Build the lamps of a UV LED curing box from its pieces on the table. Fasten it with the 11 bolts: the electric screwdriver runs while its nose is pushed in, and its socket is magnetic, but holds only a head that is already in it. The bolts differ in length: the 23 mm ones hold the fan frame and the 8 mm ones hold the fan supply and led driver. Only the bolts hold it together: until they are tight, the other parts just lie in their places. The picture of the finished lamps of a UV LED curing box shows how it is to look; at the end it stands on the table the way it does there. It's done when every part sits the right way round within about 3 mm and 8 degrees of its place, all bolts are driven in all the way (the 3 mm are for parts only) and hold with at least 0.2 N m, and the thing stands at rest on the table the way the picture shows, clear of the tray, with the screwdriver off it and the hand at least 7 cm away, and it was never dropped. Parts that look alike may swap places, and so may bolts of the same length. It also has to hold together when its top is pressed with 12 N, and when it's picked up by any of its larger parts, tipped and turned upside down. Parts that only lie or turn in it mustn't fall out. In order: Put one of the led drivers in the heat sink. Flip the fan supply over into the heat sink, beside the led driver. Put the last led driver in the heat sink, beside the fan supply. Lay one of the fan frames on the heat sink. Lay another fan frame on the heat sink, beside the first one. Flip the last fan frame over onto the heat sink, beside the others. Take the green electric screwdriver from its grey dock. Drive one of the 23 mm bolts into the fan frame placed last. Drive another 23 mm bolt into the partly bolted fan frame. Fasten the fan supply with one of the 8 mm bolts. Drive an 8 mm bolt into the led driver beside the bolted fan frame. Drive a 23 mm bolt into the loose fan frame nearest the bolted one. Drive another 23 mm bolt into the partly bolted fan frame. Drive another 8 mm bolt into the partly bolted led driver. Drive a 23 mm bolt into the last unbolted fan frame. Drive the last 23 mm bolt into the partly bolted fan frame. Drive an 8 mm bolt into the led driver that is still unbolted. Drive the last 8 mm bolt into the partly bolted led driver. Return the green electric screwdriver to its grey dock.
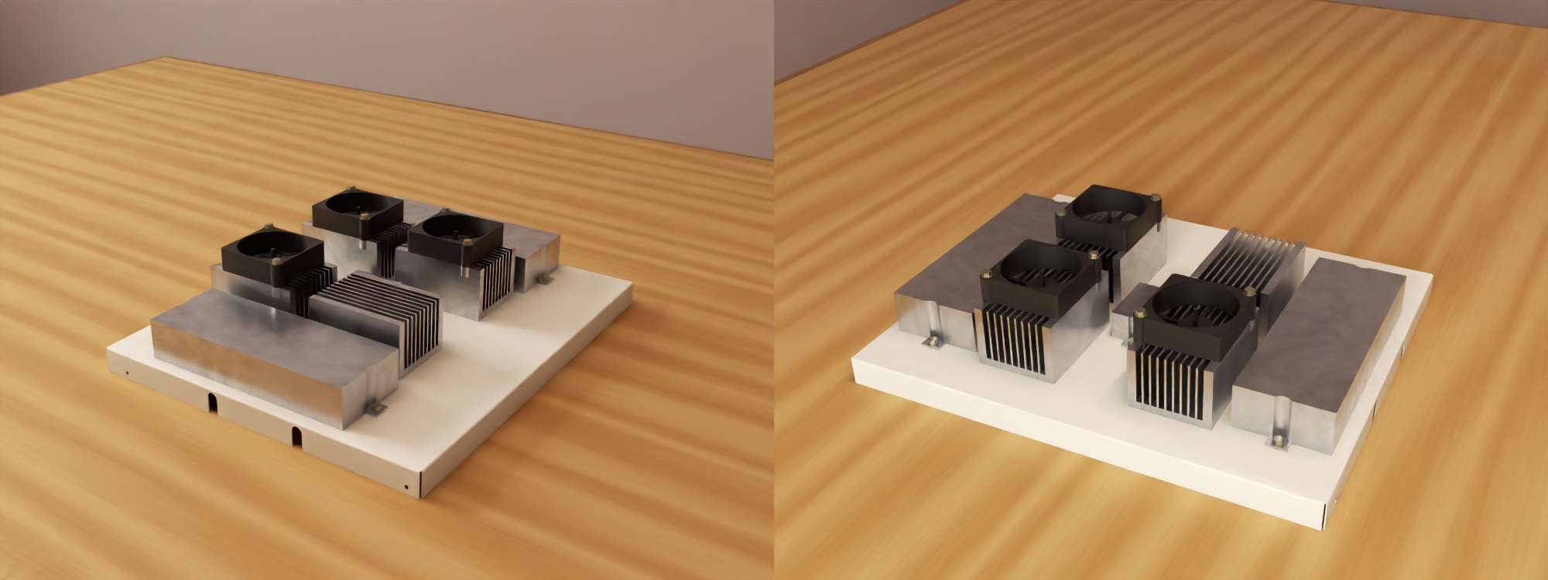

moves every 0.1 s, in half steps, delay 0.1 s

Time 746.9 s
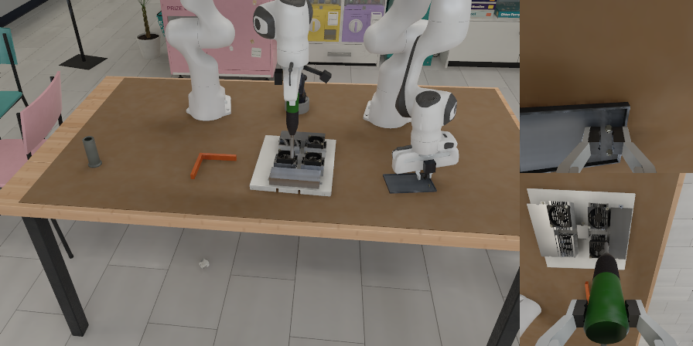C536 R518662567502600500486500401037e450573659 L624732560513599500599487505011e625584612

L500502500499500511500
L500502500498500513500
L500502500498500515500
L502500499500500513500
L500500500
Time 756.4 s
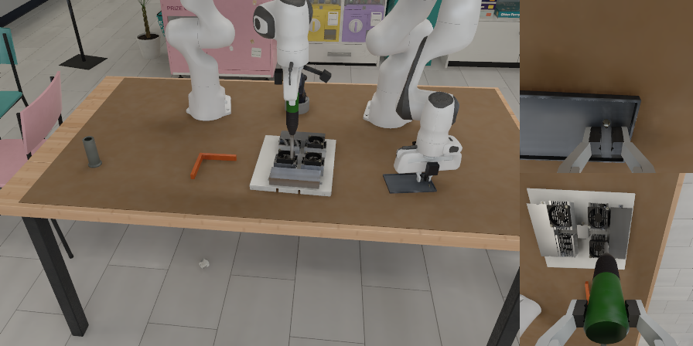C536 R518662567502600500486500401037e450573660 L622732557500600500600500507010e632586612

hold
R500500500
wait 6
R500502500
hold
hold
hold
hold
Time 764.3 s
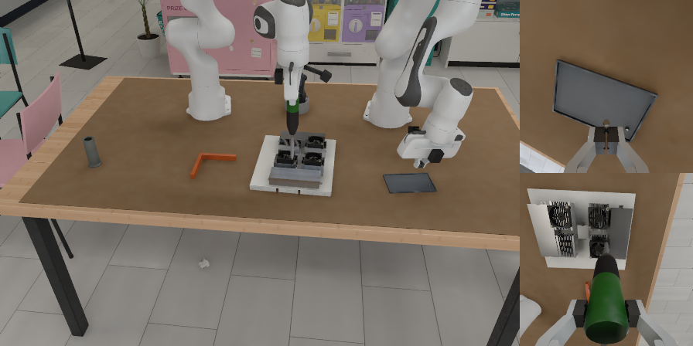C536 R518662567502600500486500401037e450573660 L616719558474596504592524531002e640580625

L476492505515478529500
R500500500 L476492505515478529500
L476492503517478528500
L476492505517478528500
L475492508519480528500
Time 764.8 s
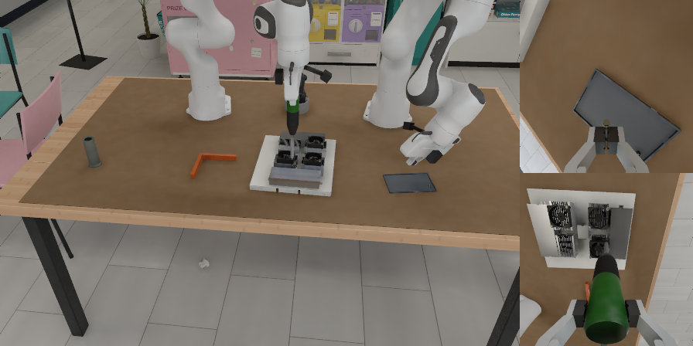C536 R518662567501600500486500401037e450573660 L610717559449586508575539554002e650583627

L478490509521480527500
L477490507521482527500
L477490507521482527500
L475492506523484526500
L476492505523484526500
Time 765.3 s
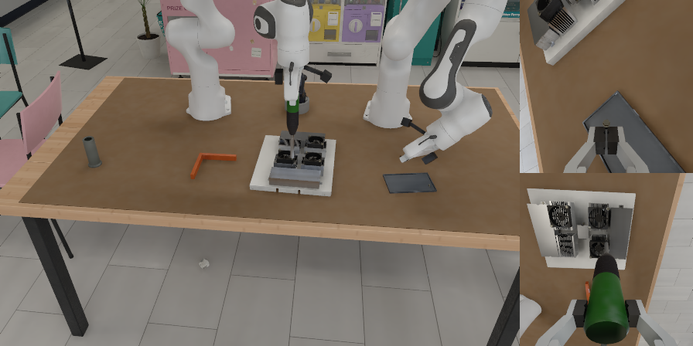C536 R518662567501600500486500401037e450573660 L603714561428569511553543573002e659588627

L475492506523486528500e541534496
L476490505525486528500
L476490505527488527500
R500500500 L476490503527488525500
L475492506527490525500
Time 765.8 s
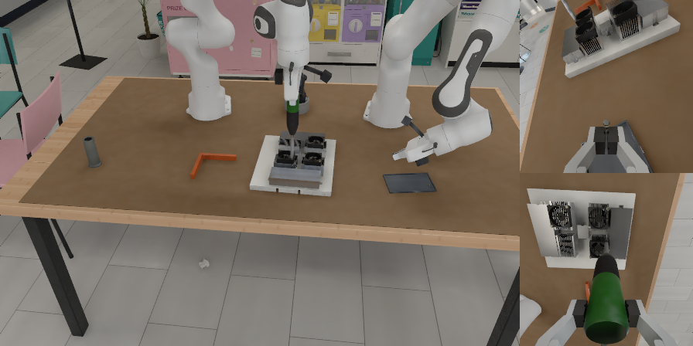C536 R518662567501600500486500401037e450573660 L597712562413547513532535588002e668596626

L476492505527492527500
L478492505527492527500
L476490505527494527500e531544491
L476488503529496525500
L475490506527496525500
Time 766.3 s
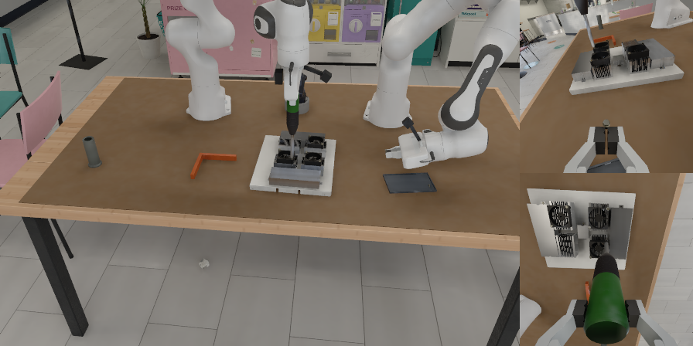C536 R518662567501600500486500401037e450573660 L591710564403521515518517597002e675606623

L473492506524496522500
L471494507518498517500
L468494506511500509500
L472496504506500505500
L478498505
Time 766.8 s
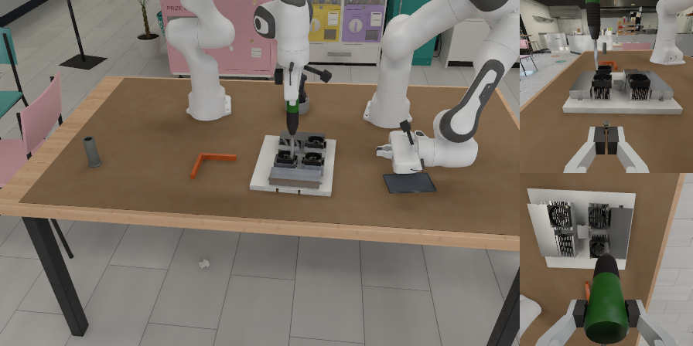C536 R518662567501600500486500401037e450573660 L583708565401502515515501599002e678614620

L488500502
hold
L500500500
hold
L500500500
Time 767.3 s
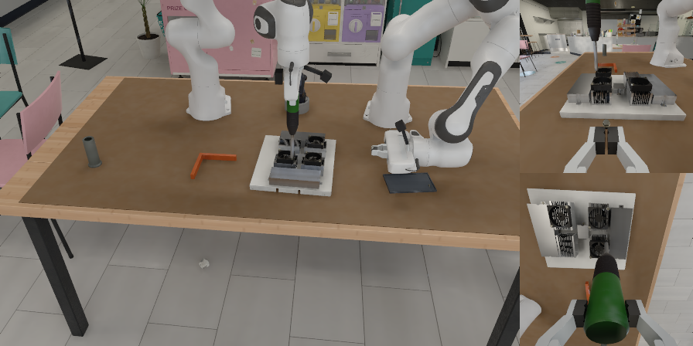C536 R518662567501600500486500401037e450573660 L580708566401501515515500599002e678615619

hold
hold
hold
hold
hold
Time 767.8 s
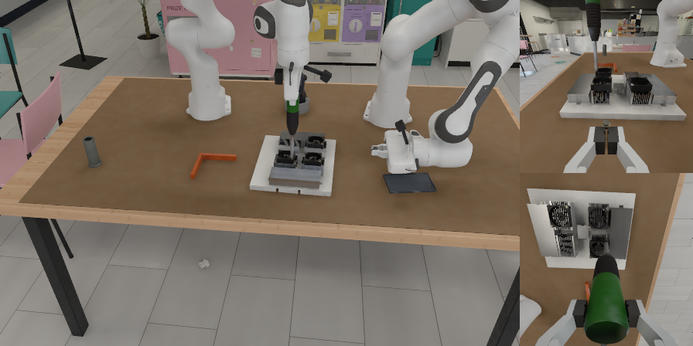C536 R518662567501600500486500401037e450573660 L580708566401501515515500599002e678615619

hold
hold
hold
hold
hold
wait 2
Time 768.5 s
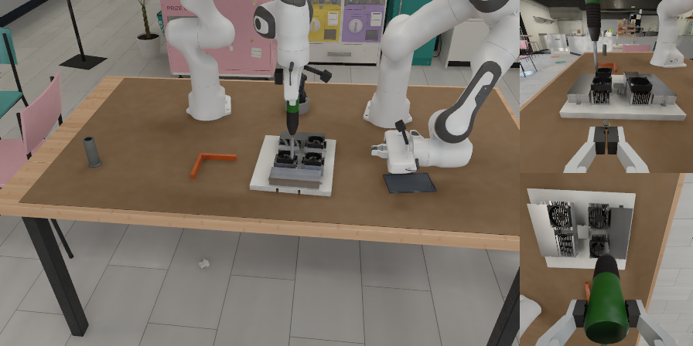C536 R518662567502600500486500401037e450573660 L580708566401501515515500599002e678615619

hold
hold
hold
hold
hold
